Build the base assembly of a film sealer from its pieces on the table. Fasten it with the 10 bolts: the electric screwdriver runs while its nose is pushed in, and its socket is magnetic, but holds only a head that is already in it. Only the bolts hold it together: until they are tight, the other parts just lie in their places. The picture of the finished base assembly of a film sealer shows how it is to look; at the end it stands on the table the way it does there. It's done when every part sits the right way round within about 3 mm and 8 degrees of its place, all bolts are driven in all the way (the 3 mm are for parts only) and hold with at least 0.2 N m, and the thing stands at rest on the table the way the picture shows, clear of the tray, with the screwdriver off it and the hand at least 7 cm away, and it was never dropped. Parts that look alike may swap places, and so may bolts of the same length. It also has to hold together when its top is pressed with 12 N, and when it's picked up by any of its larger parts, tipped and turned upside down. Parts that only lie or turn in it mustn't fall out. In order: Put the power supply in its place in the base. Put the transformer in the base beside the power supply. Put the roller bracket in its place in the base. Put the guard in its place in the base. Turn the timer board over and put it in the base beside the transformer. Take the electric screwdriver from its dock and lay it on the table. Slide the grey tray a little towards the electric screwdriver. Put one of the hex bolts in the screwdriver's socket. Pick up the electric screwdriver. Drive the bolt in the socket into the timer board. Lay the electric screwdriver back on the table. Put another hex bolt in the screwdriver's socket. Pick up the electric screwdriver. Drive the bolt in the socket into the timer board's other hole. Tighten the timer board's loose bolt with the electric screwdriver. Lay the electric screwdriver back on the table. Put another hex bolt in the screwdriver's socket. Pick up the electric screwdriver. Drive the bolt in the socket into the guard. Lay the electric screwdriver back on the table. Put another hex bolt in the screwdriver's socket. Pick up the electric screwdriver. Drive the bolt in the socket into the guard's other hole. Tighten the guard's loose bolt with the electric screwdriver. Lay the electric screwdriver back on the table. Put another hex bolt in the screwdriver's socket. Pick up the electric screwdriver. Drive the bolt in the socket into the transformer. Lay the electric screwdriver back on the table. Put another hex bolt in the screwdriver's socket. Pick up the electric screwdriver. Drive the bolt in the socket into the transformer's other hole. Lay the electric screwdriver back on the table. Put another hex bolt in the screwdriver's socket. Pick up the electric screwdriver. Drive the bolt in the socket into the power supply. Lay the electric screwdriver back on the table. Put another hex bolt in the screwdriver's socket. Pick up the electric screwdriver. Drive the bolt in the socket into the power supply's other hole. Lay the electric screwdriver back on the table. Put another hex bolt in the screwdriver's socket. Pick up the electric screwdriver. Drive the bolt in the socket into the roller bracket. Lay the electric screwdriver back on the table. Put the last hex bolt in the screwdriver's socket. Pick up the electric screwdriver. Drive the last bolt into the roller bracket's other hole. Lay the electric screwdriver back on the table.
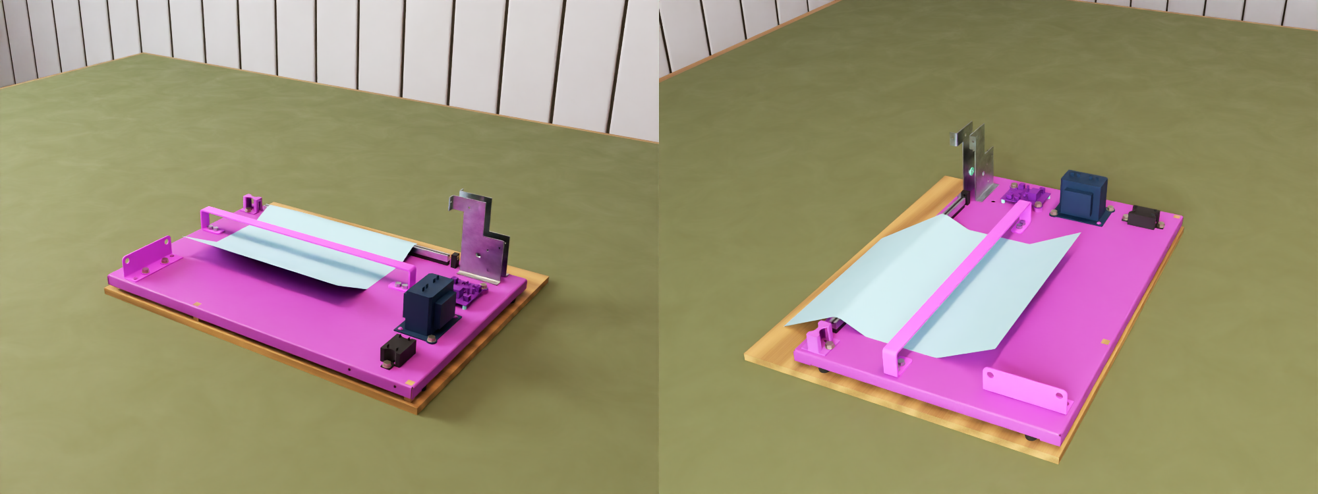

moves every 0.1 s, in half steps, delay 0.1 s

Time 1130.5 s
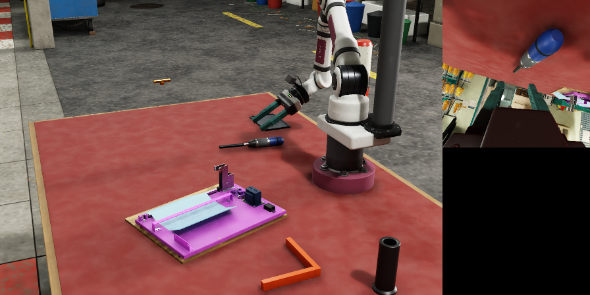C523 R526654670421552469549525417040

R507494526542452507497
R509494526542452507500
R509494526542452507496
R508496528542452507500
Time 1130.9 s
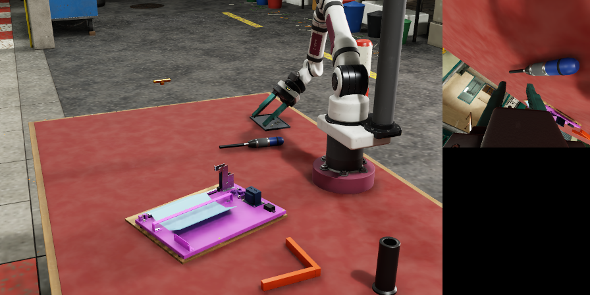C523 R527652675431560459572549451033

R508496528539450508497
R507498526539450508500
R507500526539450508497
R507504526537450508500
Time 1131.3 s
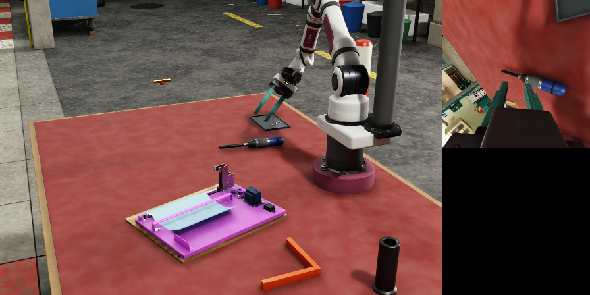C523 R529652681444569455579561496027

R507504526535448507496
R507504526535448507500
R507504526535448507497
R508506528533448507500
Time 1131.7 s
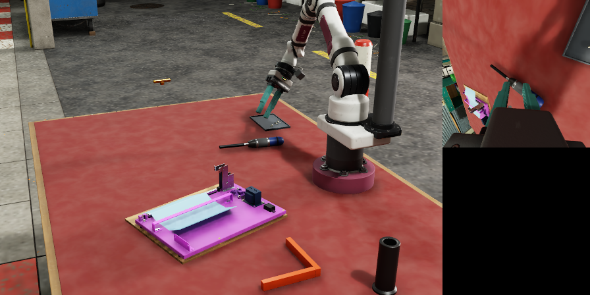C523 R531653687459580456566560546020

R508506528533446507497
R509508526531444506500
R509510526531444506496
R508512528532444505500
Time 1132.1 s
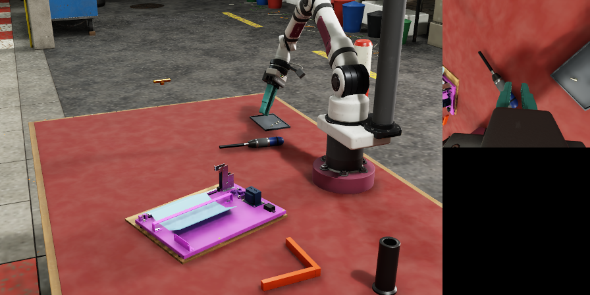C523 R533654692470587460540549577013

R508510528530444504497
R508510528528444504500
R511512527528444504500
R511516527528442502500
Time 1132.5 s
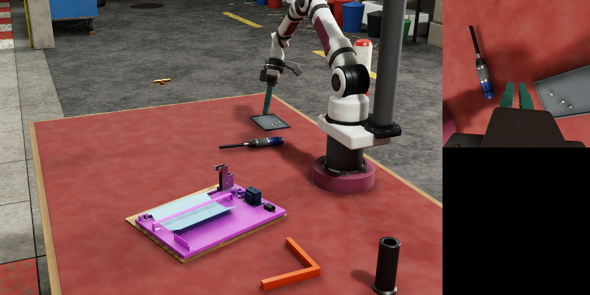C523 R535657698482594470502531595010

R511516527526442501500
R509516526525442499500
R509518526525442499500
R511520527525442497500
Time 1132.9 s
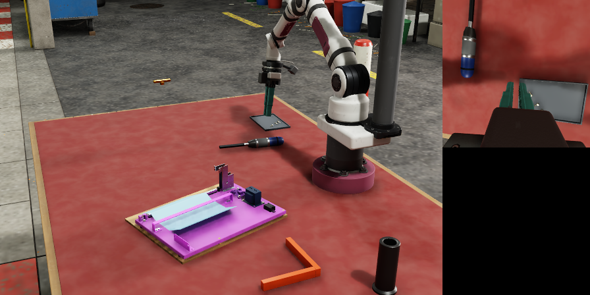C523 R537660704492598482461514591010

R511524525523446497500
R510526522521452498500
R507526516517462497500
R506524511513472497500
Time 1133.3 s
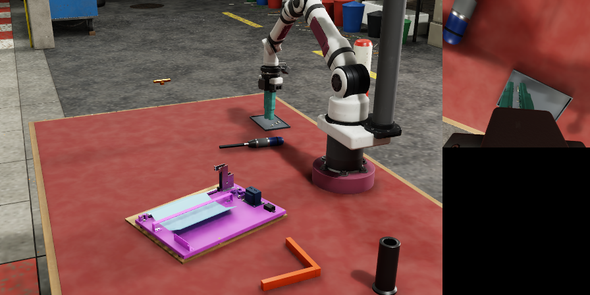C523 R539665709498600496430502571010

R504520509507482497500
R503514505504492499500
R502508500502498500500
hold
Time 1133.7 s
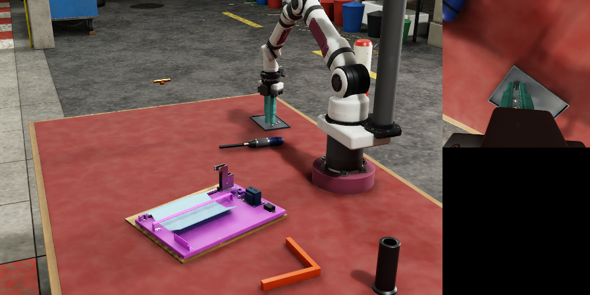C523 R540669711500600501422500563010

hold
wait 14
R500502500
R500504500
R500506500
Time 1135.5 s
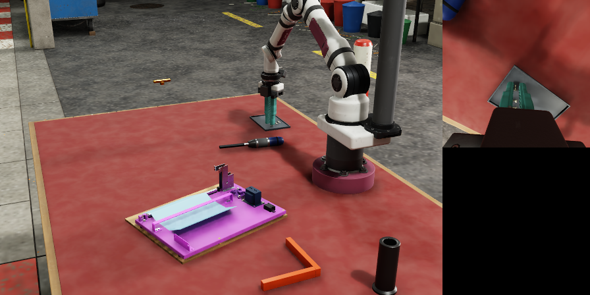C523 R540670711500600501422499563010

R500510500
R500512498
R498510498
R498508498
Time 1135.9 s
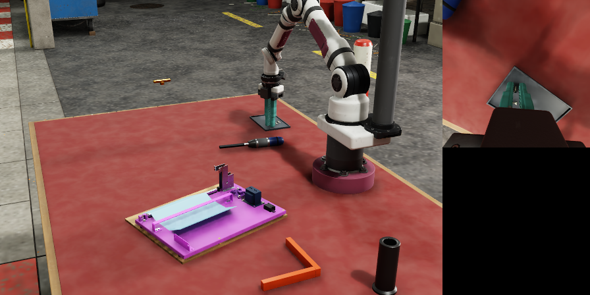C523 R540672710500600501422499563010

hold
hold
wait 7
R500500500500500500497
hold
